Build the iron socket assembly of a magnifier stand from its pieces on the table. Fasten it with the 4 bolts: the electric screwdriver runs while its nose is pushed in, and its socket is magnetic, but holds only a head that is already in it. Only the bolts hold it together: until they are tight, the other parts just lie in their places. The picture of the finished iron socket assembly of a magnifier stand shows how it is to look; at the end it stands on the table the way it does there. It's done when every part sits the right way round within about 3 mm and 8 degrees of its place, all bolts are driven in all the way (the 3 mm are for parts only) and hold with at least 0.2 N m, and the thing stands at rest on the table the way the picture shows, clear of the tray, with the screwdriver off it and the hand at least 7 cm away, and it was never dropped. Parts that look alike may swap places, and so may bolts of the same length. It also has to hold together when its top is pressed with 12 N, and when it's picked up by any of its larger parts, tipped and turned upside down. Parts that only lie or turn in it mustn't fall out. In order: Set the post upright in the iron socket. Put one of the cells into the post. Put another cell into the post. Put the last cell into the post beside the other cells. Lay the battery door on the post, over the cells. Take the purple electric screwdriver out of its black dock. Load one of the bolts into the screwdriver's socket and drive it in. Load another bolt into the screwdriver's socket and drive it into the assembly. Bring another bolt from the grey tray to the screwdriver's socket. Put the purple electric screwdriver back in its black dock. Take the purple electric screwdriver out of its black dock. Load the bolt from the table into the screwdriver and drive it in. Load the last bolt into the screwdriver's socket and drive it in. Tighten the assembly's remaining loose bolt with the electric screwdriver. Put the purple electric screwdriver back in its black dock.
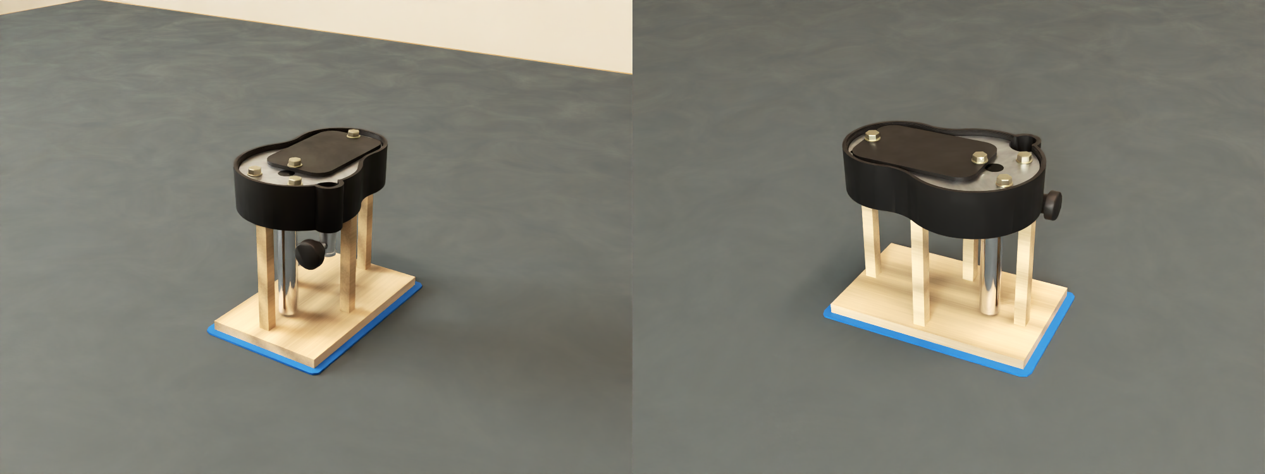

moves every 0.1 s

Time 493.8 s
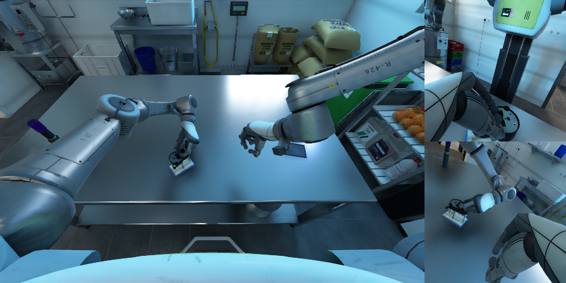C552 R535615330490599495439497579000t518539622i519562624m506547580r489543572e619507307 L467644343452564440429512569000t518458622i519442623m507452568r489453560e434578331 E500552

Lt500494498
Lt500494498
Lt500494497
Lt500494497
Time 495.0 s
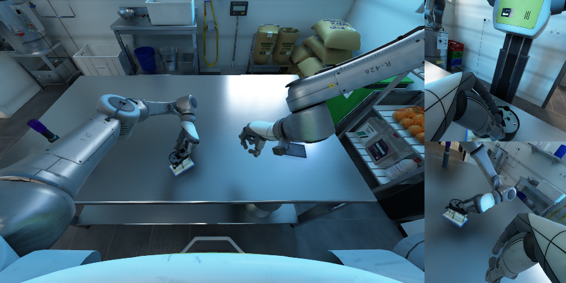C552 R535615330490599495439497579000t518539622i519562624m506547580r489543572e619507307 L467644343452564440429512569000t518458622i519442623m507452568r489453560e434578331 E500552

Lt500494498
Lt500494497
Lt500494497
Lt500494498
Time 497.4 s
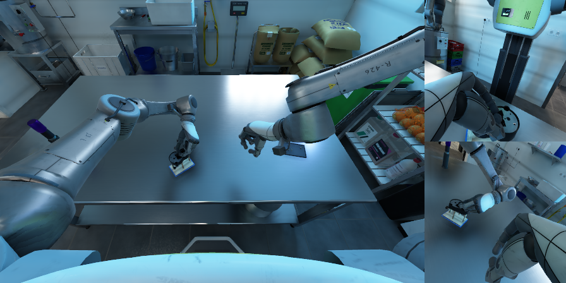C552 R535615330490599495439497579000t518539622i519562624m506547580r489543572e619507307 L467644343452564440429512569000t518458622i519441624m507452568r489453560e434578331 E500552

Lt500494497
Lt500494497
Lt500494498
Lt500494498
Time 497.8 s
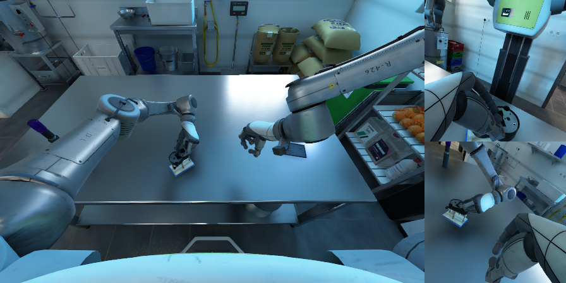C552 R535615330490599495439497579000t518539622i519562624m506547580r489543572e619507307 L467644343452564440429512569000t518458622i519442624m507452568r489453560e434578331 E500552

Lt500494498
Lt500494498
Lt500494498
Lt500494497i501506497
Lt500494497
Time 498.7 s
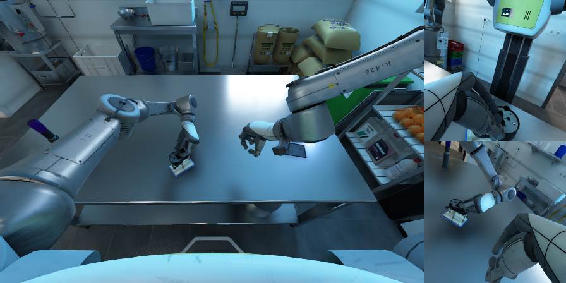C552 R535615330490599495439497579000t518539622i519562624m506547580r489543572e619507307 L467644343452564440429512569000t518458622i519442623m507452568r489453560e434578331 E500552

Lt500494497
Lt500494497
Lt500494497
Lt500494498
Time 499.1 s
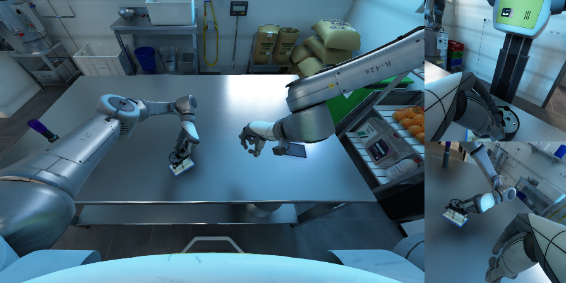C552 R535615330490599495439497579000t518539622i519562624m506547580r489543572e619507307 L467644343452564440429512569000t518458622i519442623m507452568r489453560e434578331 E500552

Lt500494498
Lt500494498
Lt500494497
Lt500494497
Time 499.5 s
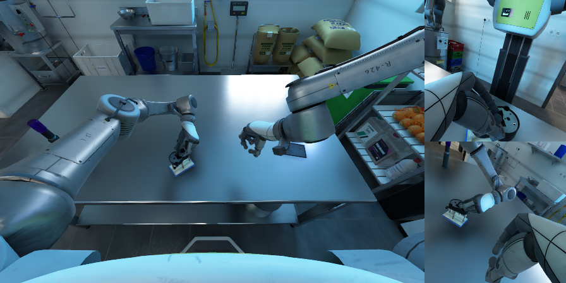C552 R535615330490599495439497579000t518539622i519562624m506547580r489543572e619507307 L467644343452564440429512569000t518458622i519442623m507452568r489453560e434578331 E500552

Lt500494497
Lt500494498
Lt500494498
Lt500494498
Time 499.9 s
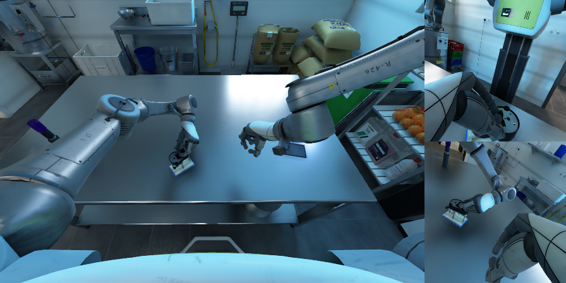C552 R535615330490599495439497579000t518539622i519562624m506547580r489543572e619507307 L467644343452564440429512569000t518458622i519442623m507452568r489453560e434578331 E500552

Lt500494497
Lt500494497
Lt500494497
Lt500494498
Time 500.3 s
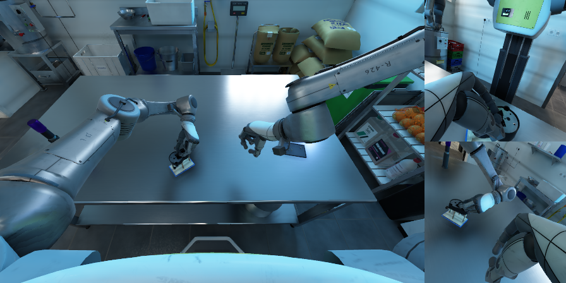C552 R535615330490599495439497579000t518539622i519562624m506547580r489543572e619507307 L467644343452564440429512569000t518458622i519442623m507452568r489453560e434578331 E500552

Lt500494498
Lt500494498
Lt500494497
Lt500494497
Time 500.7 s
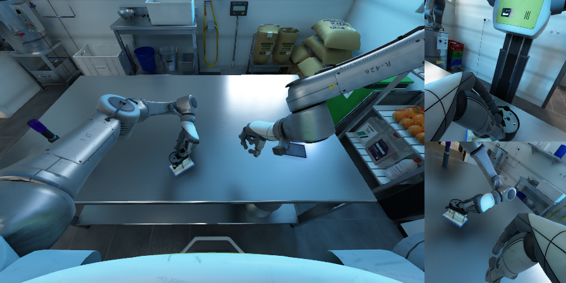C552 R535615330490599495439497579000t518539622i519562624m506547580r489543572e619507307 L467644343452564440429512569000t518458622i519442623m507452568r489453560e434578331 E500552

Lt500494498
Lt500494498
Lt500494498
Lt500494497
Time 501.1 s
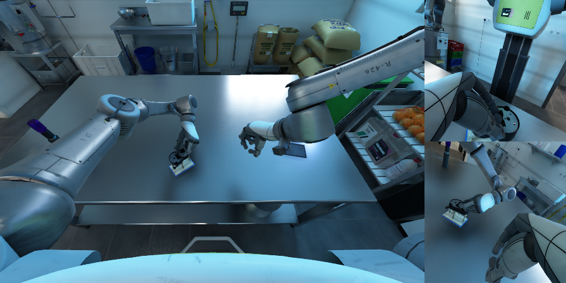C552 R535615330490599495439497579000t518539622i519562624m506547580r489543572e619507307 L467644343452564440429512569000t518458622i519442623m507452568r489453560e434578331 E500552

Lt500494497
Lt500494497
Lt500494498
Lt500494498
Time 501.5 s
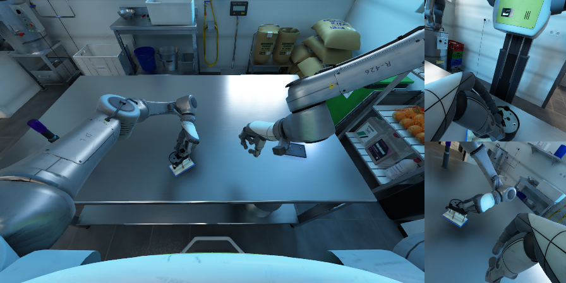C552 R535615330490599495439497579000t518539622i519562624m506547580r489543572e619507307 L467644343452564440429512569000t518458622i519442623m507452568r489453560e434578331 E500552

Lt500494498
Lt500494497
Lt500494497
Lt500494498
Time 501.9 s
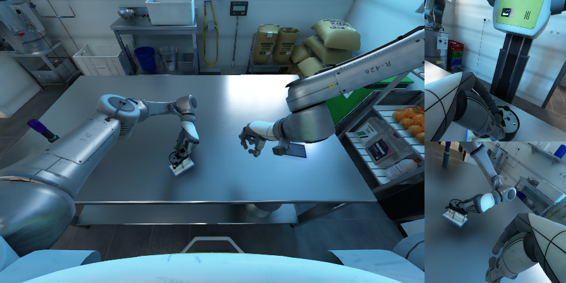C552 R535615330490599495439497579000t518539622i519562624m506547580r489543572e619507307 L467644343452564440429512569000t518458622i519442623m507452568r489453560e434578331 E500552

Lt500494498
Lt500494498
Lt500494497
Lt500494497
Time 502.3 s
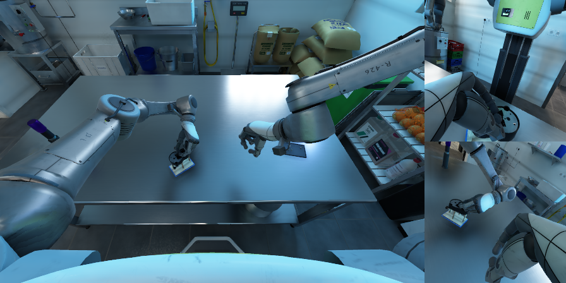C552 R535615330490599495439497579000t518539622i519562624m506547580r489543572e619507307 L467644343452564440429512569000t518458622i519442623m507452568r489453560e434578331 E500552

Lt500494498
Lt500494498
Lt500494498
Lt500494497
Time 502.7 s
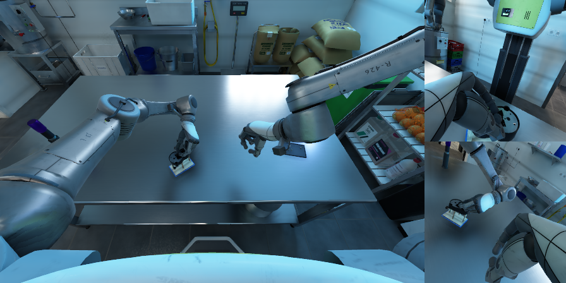C552 R535615330490599495439497579000t518539622i519562624m506547580r489543572e619507307 L467644343452564440429512569000t518458622i519442623m507452568r489453560e434578331 E500552

Lt500494497
Lt500494498
Lt500494498
Lt500494498
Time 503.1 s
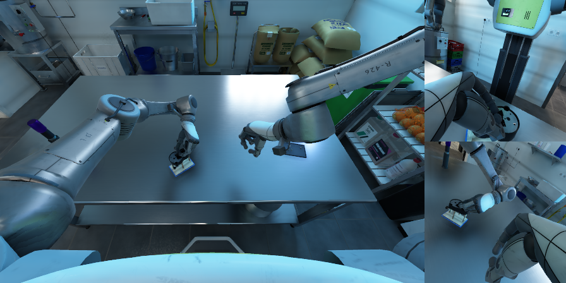C552 R535615330490599495439497579000t518539622i519562624m506547580r489543572e619507307 L467644343452564440429512569000t518458622i519442623m507452568r489453560e434578331 E500552

Lt500494497
Lt500494497
Lt500494498
Lt500494498
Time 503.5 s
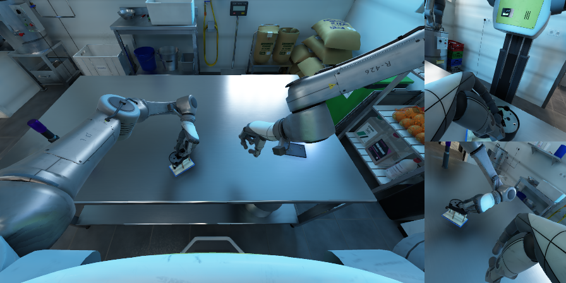C552 R535615330490599495439497579000t518539622i519562624m506547580r489543572e619507307 L467644343452564440429512569000t518458622i519442623m507452568r489453560e434578331 E500552

Lt500494498
Lt500494497
Lt500496498i501504498
Lt500499499i500501499
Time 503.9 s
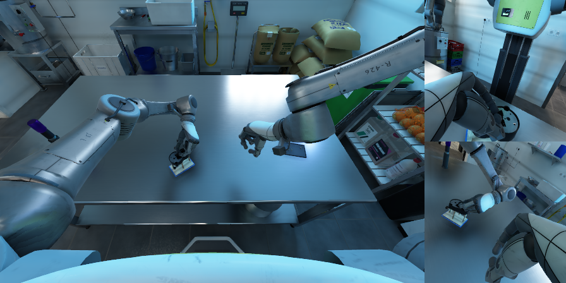C552 R535615330490599495439497579000t518539622i519562624m506547580r489543572e619507307 L467644343452564440429512569000t518458622i520442623m507452568r489453560e434578331 E500552

Lt500501500i500499500
hold
Lt500501500i500499500
Lt500502500i500499500
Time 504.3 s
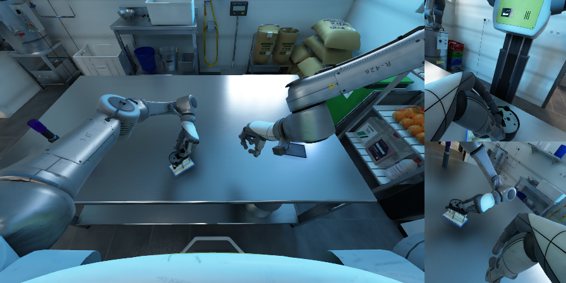C552 R535615330490599495439497579000t518539622i519562624m506547580r489543572e619507307 L467643343452564440429512569000t518459622i519440623m507452568r489453560e434578331 E500552

Lt500503500i500498500
hold
Lt499504501
Lt499505501i499497500
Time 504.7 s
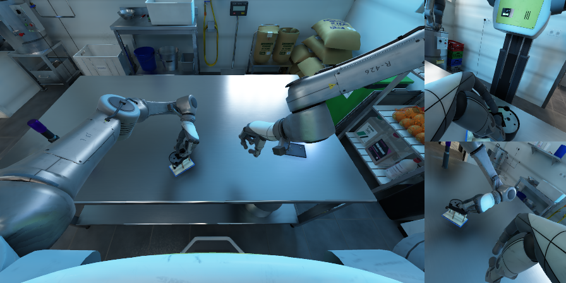C552 R535615330490599495439497579000t518539622i519562624m506547580r489543572e619507307 L467643343452564440429512569000t518461622i519438624m507452568r489453560e434578331 E500552

Lt499506501
hold
hold
L498499499t499504501
hold
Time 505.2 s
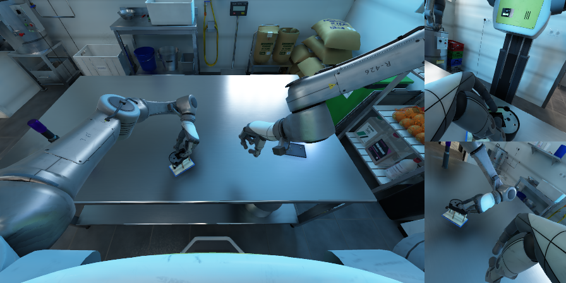C552 R535615330490599495439497579000t518539622i519562624m506547580r489543572e619507307 L467643343452564440429512569004t517464622i519436624m507452568r489453560e434578331 E500552

L498498498
L498496497
L498494497501500499500t500500501
L498493497503501497500t500498500m500501512r500503511
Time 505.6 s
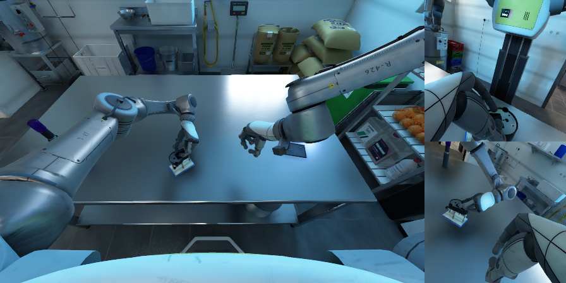C552 R535615330490599495439497579000t518539622i519562624m506547580r489543572e619507307 L467642343453565440429512569007t517467623i519436624m507452568r489453560e433576331 E500552

L498493497506501494500t500497499i500502499
L498493497510501491500t501494498i501505498m500501508r500502507
L498493497512501489500t500493497i501507497m500500497r500499497
L498494497513501488500t500496499i501504499m500500496r500500497
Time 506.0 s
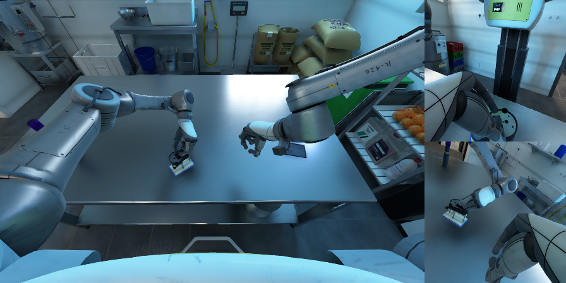C552 R535615330490599495439497579000t518539622i519562624m506547580r489543572e619507307 L467640342459577451432511573000t518461621i519440622m507453577r489456569e422569331 E500552

L498495498514501487500t500496499i501504499m500500497r500500497e471482496
L498496498514501487500t500499500i500501500m500500497r500500497
L498496497514501487500t500497499i500503499m500500497
L497496497514501487500t500499500i500501500m500500497r500499497
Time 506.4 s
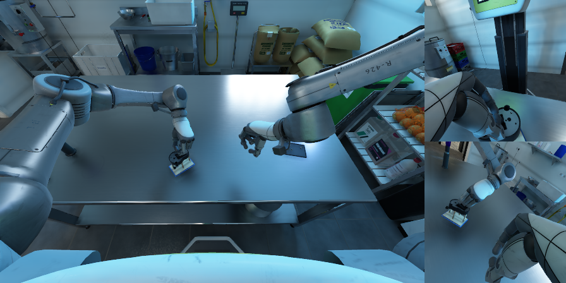C552 R535615330490599495439497579000t518539622i519562624m506547580r489543572e619507307 L467639343474592470435507576000t518458620i520443621m507453573r489456564e409561328 E500552

L497496497514502487500t500497500i501503500m500500497r500499497
L498496496513502488500t500499501i500501501m500500497
L498497497510501490500t500497499i500503499m500499498r500499498
L498498498507501492500t500496499i500504499m500499498
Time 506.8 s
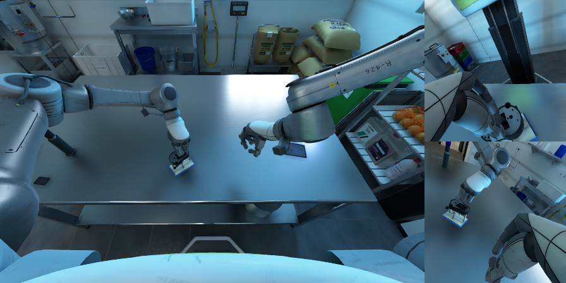C552 R535615330490599495439497579000t518539622i519562624m506547580r489543572e619507307 L467638342490599488438503579000t518458621i520444622m507453569r489455561e397558323 E500552

L499499498t500495498m500499499r500499499
Lt500496499m500499499
Lt500495499i501504498
Lt500495499
Lt500495499i501505498
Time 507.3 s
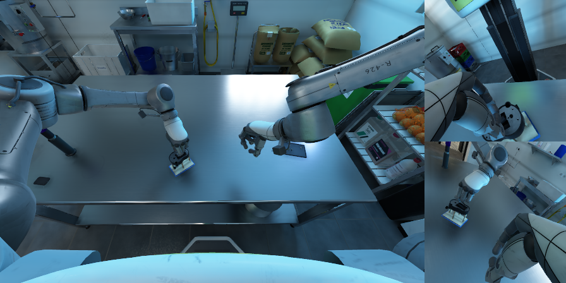C552 R535615330490599495439497579000t518539622i519562624m506547580r489543572e619507307 L466638342493599491439503579000t519456622i520445623m507452568r489454561e395558322 E500552

L500499499t500495498
Lt500495498
Lt500494498i501506497
Lt500494498
Lt500494498
Lt500494498
Lt500494498
Lt500494498
Lt500494498
Lt500494498
Lt500494498
Lt500494498
Lt500494498
Lt500494498
Lt500494498
Lt500494498
Lt500494498
Lt500494498
Lt500494498
Lt500494498
Lt500494498
Lt500494497
Lt500494497
Lt500494498
Lt500494498
Lt500494498
Lt500494498
Lt500494498
Lt500494498
Lt500494498
Lt500494498
Lt500494498
Lt500494497
Lt500494497
Lt500494498
Lt500494498
Lt500494498
Lt500494498
Lt500494498
Lt500494498
Lt500494498
Lt500494498
Lt500494498
Lt500494497
Lt500494497
Lt500494498
Lt500494498
Lt500494498
Lt500494498
Lt500494498
Lt500494498
Lt500494498
Lt500494498
Lt500494498
Lt500494497
Lt500494497
Lt500494498
Lt500494498
Lt500494498
Lt500494498
Lt500494498
Lt500494498
Lt500494498
Lt500494498
Lt500494498
Lt500494498
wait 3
Lt500494497
Lt500494497
Lt500494498
Lt500494498
Lt500494498
Lt500494498
Lt500494498
Lt500494498
Lt500494498
Lt500494498
Lt500494498
Lt500494497
Lt500494497
Lt500494498
Lt500494498
Lt500494498
Lt500494498
Lt500494498
Lt500494498
Lt500494498
Lt500494498
Lt500494498
Lt500494497
Lt500494497
Lt500494498
Lt500494498
Lt500494498
Lt500494498
Lt500494498
Lt500494498
Lt500494498
Lt500494498
Lt500494498
Lt500494497
Lt500494497
Lt500494498
Lt500494498
Lt500494498
Lt500494498
Lt500494498
Lt500494498
Lt500494498
Lt500494498
Lt500494498
Lt500494497
Lt500494497
L500501498t500494498
L500503498t500494498
L501505498t500494498
